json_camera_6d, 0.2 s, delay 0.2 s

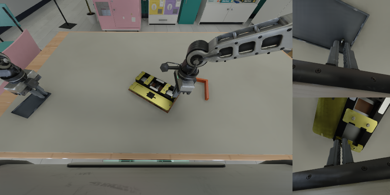R 134 -18 492, -10 55 83, 1 -84 55, 6. L -535 -16 544, 0 54 84, 14 -84 53, 11. Base. Head 0 57. Camera 465, 0 -55 -84
{"right": {"position": [0.134, -0.018, 0.492], "rotation": [-0.995, -0.059, -0.079, 0.006, -0.836, 0.549], "gripper": 0.006}, "left": {"position": [-0.535, -0.016, 0.544], "rotation": [-0.991, -0.114, 0.073, 0.136, -0.835, 0.533], "gripper": 0.011}, "base": [0.000, 0.000, 0.000], "head": [0.000, 0.994]}

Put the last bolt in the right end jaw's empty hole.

{"right": {"position": [0.134, -0.018, 0.492], "rotation": [-0.995, -0.059, -0.080, 0.005, -0.836, 0.549], "gripper": 0.000}, "left": {"position": [-0.535, -0.013, 0.547], "rotation": [-0.991, -0.115, 0.071, 0.135, -0.833, 0.537], "gripper": 0.011}, "base": [0.000, 0.000, 0.000], "head": [0.000, 0.994]}
